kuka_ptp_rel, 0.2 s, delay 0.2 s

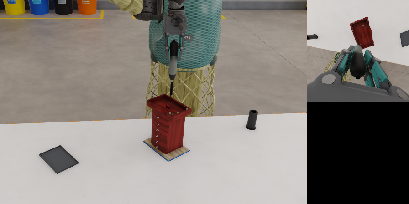R joints 123 38 72 117 -65 -82 67, 613 -71 400, 1 0 -100, 10 -100 0, 30. Torso joints 663. Base. Camera 1823 -93 854, -87 -4 -49, -6 100 3

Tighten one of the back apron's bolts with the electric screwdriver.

PTP_REL {A1 -0.01, A2 0.19, A3 -0.03, A4 0.46, A5 -0.12, A6 0.11, A7 0.26}
GRIP(0.0)
